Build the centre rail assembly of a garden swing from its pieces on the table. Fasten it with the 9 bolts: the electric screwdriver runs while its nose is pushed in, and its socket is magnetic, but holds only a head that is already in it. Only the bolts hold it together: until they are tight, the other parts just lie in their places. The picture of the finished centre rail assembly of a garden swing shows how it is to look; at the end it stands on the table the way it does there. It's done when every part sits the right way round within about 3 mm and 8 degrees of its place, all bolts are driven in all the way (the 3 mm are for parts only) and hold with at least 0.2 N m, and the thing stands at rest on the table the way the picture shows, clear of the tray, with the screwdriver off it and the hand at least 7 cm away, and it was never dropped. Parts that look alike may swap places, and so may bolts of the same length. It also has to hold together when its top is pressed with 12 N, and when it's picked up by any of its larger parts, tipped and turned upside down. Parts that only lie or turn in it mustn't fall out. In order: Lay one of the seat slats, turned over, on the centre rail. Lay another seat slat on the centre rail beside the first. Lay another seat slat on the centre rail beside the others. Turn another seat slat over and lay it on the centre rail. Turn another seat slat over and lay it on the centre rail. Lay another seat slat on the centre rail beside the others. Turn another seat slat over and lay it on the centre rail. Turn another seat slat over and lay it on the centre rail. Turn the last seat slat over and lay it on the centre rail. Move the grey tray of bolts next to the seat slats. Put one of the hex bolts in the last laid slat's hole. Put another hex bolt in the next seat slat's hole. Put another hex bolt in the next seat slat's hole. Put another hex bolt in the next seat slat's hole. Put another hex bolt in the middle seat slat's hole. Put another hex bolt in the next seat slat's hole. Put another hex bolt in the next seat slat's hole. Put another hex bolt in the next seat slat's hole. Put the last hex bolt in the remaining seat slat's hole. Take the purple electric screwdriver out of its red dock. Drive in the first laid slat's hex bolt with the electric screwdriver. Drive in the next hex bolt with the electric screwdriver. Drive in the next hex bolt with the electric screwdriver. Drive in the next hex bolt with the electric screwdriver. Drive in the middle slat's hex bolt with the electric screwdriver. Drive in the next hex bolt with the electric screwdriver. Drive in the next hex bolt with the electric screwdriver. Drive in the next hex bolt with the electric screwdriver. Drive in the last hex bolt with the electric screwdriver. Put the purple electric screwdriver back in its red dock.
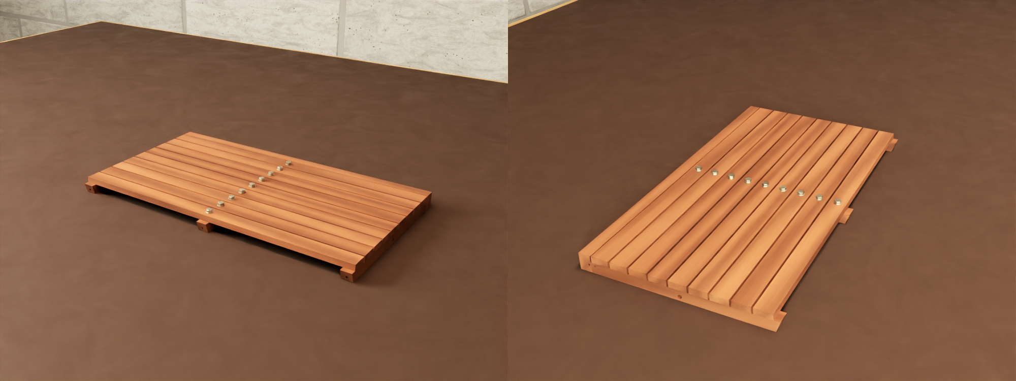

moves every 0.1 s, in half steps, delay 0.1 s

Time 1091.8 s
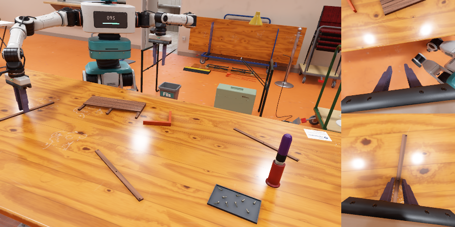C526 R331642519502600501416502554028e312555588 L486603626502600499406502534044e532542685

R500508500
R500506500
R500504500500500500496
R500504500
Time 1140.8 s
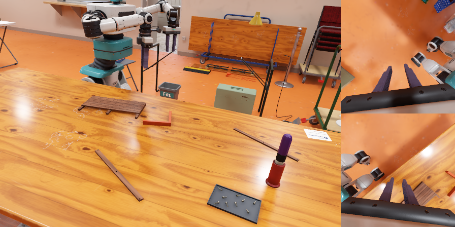C526 R467603603498600501540502408030e410546556 L503603723502600501416502446044e483527795

R480502486500506500500 L507500477500506498500
R484502489500506500500 L506500481498506500500
R491498492 L502500488
hold
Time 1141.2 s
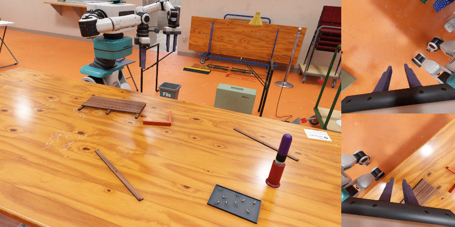C526 R464603600498600501536502407030e405545555 L504603719502600501414502449044e485524791

hold
hold
R500500500
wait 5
B503500500
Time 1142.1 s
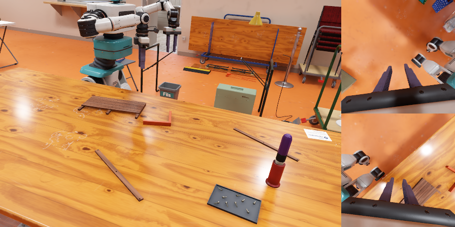C526 R464603600498600501536502407030e405545554 L504603719502600500414502449044e485524791

B510500500
B519500500
B526500500
B533500501
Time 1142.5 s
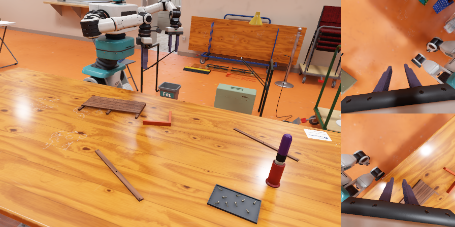C526 R469602598498600501536502407030e409545553 L509603717503600500414502449044e489524790

B540500501
B546500501
B552500500
B556500501
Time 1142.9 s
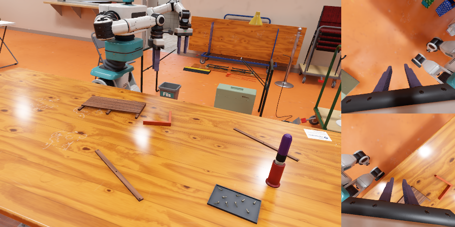C526 R487602592498600501536502407030e425545547 L527603711502600500414502449044e505524784

R502500500 B560500501
B564500501
B567500501
B568500501
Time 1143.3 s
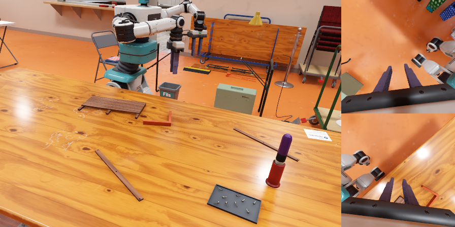C526 R513602583498600501536502407030e451545538 L553603702502600500414502449044e530524775

B569500501
B569500501
B568500501
B566500501
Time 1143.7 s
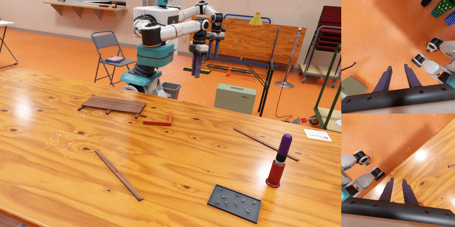C526 R543602573498600501537502407030e481545528 L582603692502600500414502449044e559524766

B564500501
R498500500 B560500500
B556500500
B551500501
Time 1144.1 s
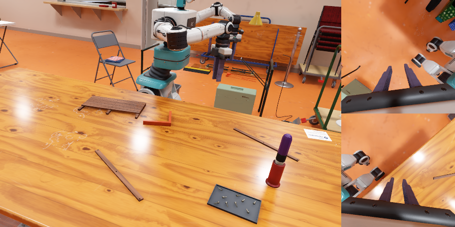C526 R570603564498600501537502407030e508545519 L609603683502600500414502449044e586524756

R500500502 B545500501
L500500502 B539500501
R498500500 L498500500 B532500500
B525500500
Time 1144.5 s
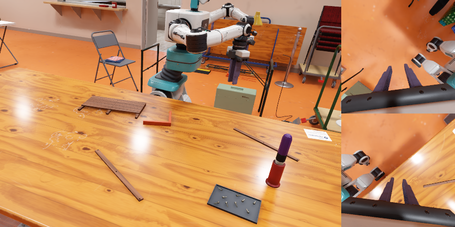C526 R588603558498600501537502407030e528545512 L627603677502600500414502448044e605524750

L498498500 B517500500
B510500500
hold
R498498500 L500500498 B500500495
